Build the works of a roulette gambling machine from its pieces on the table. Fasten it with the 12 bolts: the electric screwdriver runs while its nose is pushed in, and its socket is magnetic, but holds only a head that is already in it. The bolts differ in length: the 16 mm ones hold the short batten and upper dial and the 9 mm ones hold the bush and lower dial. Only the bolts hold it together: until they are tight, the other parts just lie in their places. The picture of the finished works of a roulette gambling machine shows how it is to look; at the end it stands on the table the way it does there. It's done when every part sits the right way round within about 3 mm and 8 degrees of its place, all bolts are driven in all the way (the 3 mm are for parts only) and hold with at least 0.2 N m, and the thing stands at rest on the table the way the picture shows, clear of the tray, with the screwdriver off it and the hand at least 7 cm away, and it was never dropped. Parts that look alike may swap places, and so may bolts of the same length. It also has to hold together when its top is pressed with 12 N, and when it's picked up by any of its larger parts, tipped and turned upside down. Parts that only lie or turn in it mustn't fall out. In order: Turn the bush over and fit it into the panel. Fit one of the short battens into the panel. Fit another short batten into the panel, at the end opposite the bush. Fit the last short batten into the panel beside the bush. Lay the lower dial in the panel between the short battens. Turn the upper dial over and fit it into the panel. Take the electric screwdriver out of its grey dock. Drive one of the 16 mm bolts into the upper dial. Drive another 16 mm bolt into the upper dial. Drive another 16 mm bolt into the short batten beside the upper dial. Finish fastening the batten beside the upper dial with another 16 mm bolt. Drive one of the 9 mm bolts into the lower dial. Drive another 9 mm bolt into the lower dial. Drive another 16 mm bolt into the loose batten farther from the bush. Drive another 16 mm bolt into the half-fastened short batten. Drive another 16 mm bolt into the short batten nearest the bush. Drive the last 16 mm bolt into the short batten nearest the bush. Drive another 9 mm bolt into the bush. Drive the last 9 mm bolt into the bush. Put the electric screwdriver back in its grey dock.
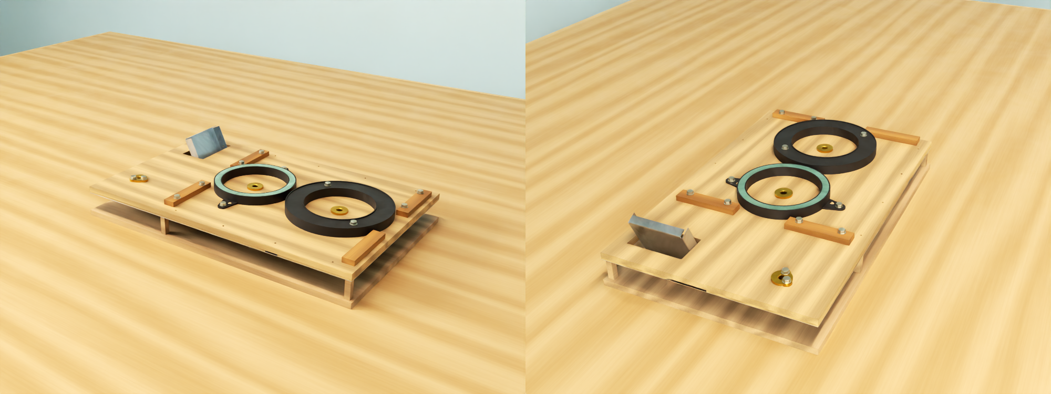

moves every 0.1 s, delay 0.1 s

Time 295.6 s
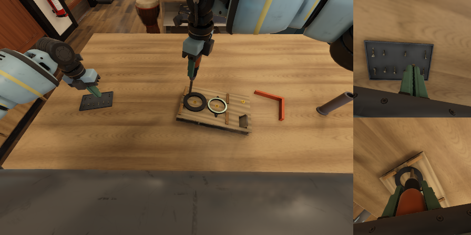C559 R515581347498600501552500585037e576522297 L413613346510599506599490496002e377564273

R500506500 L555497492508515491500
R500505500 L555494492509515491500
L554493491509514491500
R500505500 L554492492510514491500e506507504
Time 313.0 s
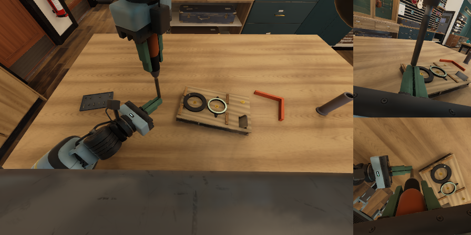C559 R485553320499600500552500586037e557506293 L485588321565509576576500435002e382600244

L500497500501500499500
L500501500
L500504500
hold
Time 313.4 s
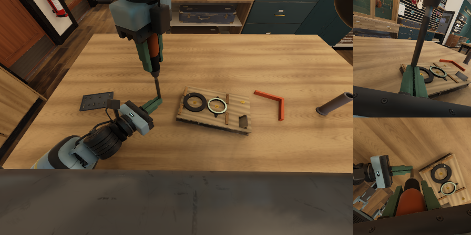C559 R485554320499600500552500585037e557506293 L485589321565508576576500435002e383600243

hold
hold
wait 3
L500500500500500500514
L500500500500500500509
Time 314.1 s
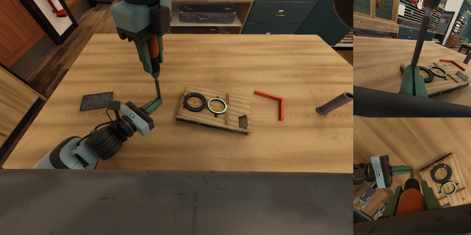C559 R485554320499600500552500585037e557506293 L485589321565508576576500435015e383601243

hold
hold
R500498500 L499500498
R500495501 L497500496
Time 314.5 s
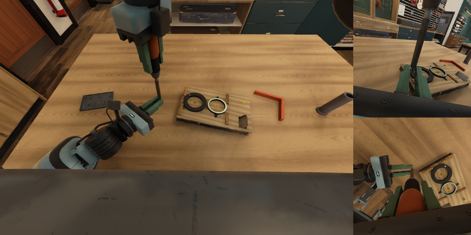C559 R485555320499600500552501585037e557506293 L485589320565508576576500435011e383600243

R499493501 L495501494
R499492500 L493501494
R502491500 L489501496497499501503
R508491500 L480503498492498503503e482483497
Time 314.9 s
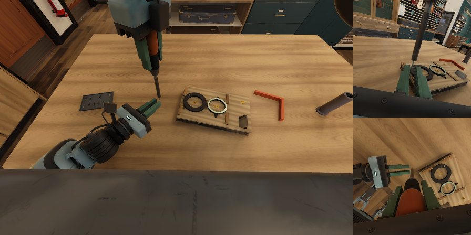C559 R485552320499600500552500585037e557505293 L481589318564509576576499435014e379598240

R514495502 L470507501487497505495
R518503503e517498499 L461511508481496506500
R522508505 L455514513477495508500
R525510505 L452515515475493510500
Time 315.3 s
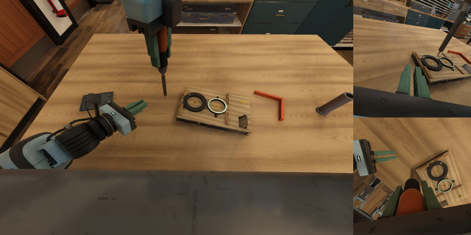C559 R492552322499600500552500585037e564505293 L465594321558535574580490441008e367581243

R528512505 L448515515474491510500
R529514504 L447516513474491510500
R530515504 L445516512474490511500
R530515505 L444514511474489511500
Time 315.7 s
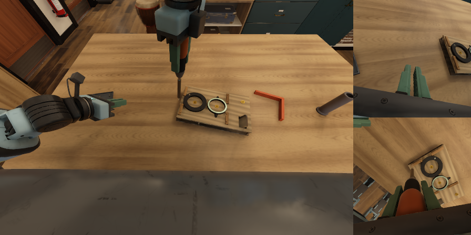C559 R505558324499600500552500585037e576508293 L441600327540569560590484459008e360564245

R529516506500500500500 L445513510475488512500
R527516505 L447513511476487513500
R526516505 L448514512477487513500
R524516506 L446515512478486514500
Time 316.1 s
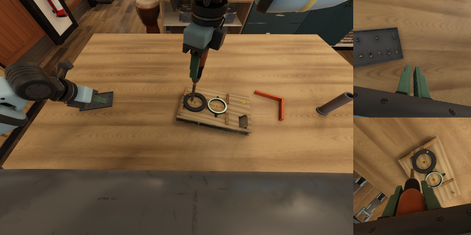C559 R517566326499600501552500585037e587513292 L418606332516592536598490482008e362561252

R521515505e517506496 L445516511479486515500
R517512503 L448515510480487515500
R513509502 L454515509483488514500
R508507501 L465515507487490512500
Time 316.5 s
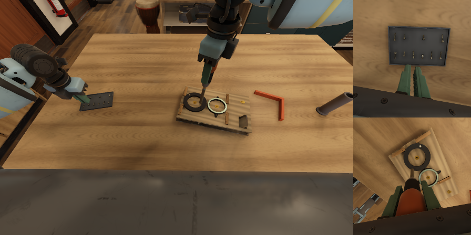C559 R525572328499600500552500585037e593516290 L395612336492599508600508502008e368563262

R506505500 L476515505491493509500
R503504500 L487514503496497505500
R501502500 L494513501499499503500
L497511500
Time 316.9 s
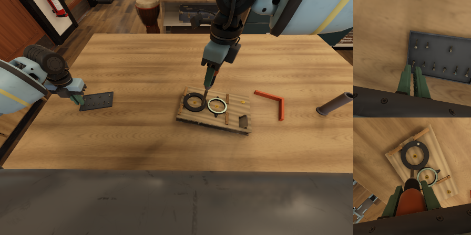C559 R527574328499600500552500585037e595517290 L388618337483599498598517508008e371564266

L500507500
hold
L500501500
hold
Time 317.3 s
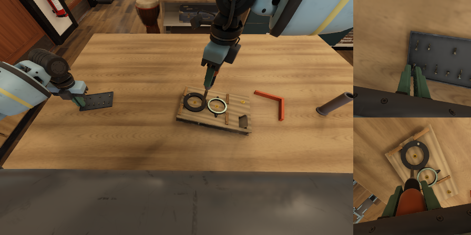C559 R527574328499600500552500585037e595517290 L388620337483598498598517508008e371565266

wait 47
R500500500 L501500499
R499502500 L501502497500501499500
R498503500 L501503496
R498504500 L501504497501501500500
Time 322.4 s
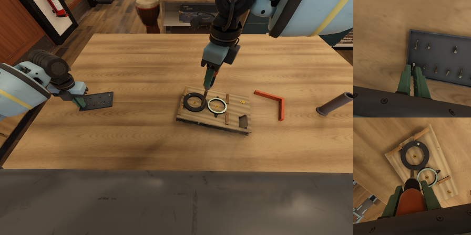C559 R526575328499600500552500585037e594517290 L388620336484599498598517507008e371565265

R498503500 L500505498501501500500
R499501500 L499506498
L499505499
L500503499
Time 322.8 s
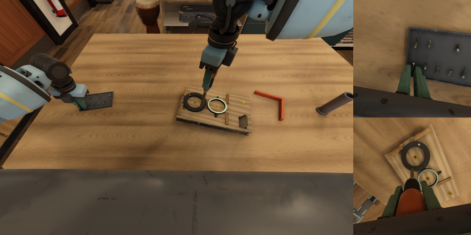C559 R526576328499600500552500585037e594518291 L388623336484599499598516506008e370566264

hold
hold
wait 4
L501501499499500500503
L501502500499500500503
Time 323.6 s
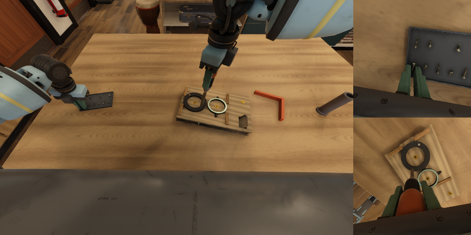C559 R526576328499600500552500585037e594518291 L388623336483599499598517506010e370566264

L501502500500500499497
hold
L499502500500500500500
hold
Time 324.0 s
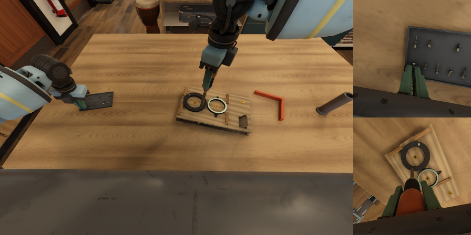C559 R526576328499600501552500585037e594518291 L388623336484599499598516506004e370566264

L500501500
L501501500
L502502500500500498500
L502502500500500493500
L503503500501500489500
L503503500501500489500
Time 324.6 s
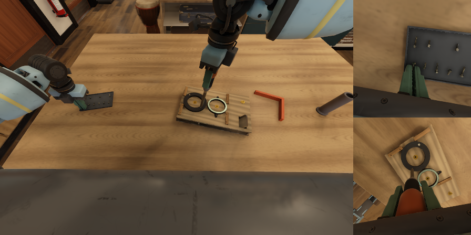C559 R526576328499600501552500585037e594518291 L389623336492600500600508506003e369566263

L502502500501500491500
hold
hold
hold
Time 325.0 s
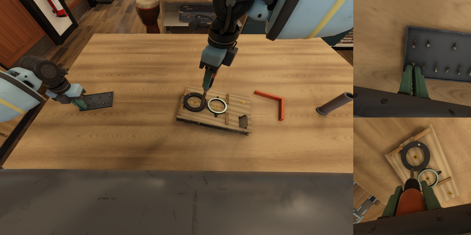C559 R526576328499600500552500585037e594518291 L389623336500600501600500506004e369566262

L501501501500500500495
hold
hold
hold
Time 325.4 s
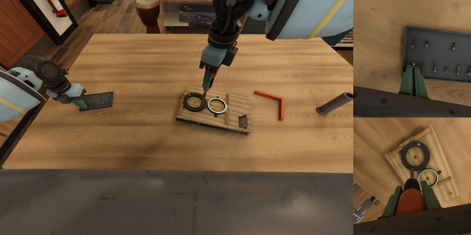C559 R526576328499600501552500585037e594518291 L389623336500600500600500506002e369566262

hold
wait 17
R499501500
R499503500
R500503500
